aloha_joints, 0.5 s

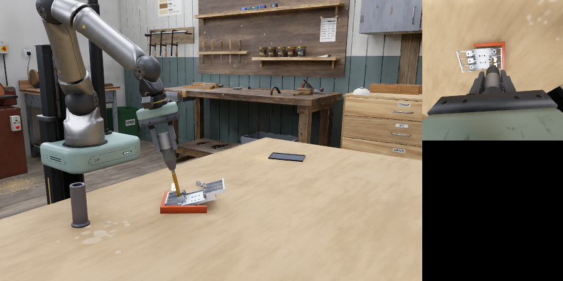R joints 55 33 57 111 -27 43 -116, 531 -53 180, 15 14 -98, -75 -63 -21, 35. Torso joints 485. Base. Camera 1281 -792 430, -61 76 -22, 78 62 0
[0.960, 0.577, 0.996, 1.943, -0.476, 0.759, -2.021, 0.32, 0.485, 0.000, 0.000, 0.000]

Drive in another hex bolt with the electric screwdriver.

[0.968, 0.586, 1.002, 1.942, -0.468, 0.755, -2.030, 0.00, 0.485, 0.000, 0.000, 0.000]
